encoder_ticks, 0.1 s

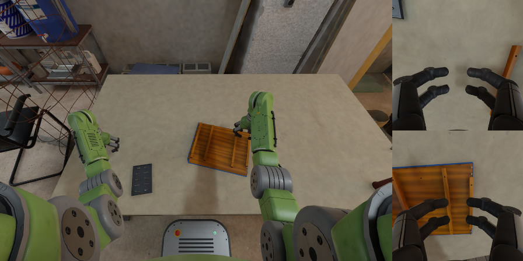R joints 7 1 54 46 137 123 -123, 555 -252 856, 2 0 -100, -28 -96 0, 30, tips 18 -23 131, 18 23 131, -18 22 130, -18 -23 131. L joints 32 19 17 62 138 121 31, 498 455 803, 0 1 -100, -24 97 1, 30, tips 18 23 130, 18 -23 130, -18 -23 130, -18 23 131. Torso joints 737. Base. Head 0 56. Camera 105 1 1571, 56 0 -83, 0 -100 0
2123,2064,2657,2569,3612,3443,651,30,18,-23,131,18,23,131,-18,22,130,-18,-23,131,2407,2261,2241,2759,3620,3427,2396,30,18,23,130,18,-23,130,-18,-23,130,-18,23,131,737,0,0,2048,2048,2685

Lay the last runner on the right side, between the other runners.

2122,2064,2657,2568,3612,3443,651,30,18,-22,131,18,23,131,-18,23,130,-18,-23,131,2448,2308,2217,2712,3640,3391,2370,30,18,23,130,18,-23,130,-18,-23,130,-18,23,130,737,0,0,2048,2048,2685
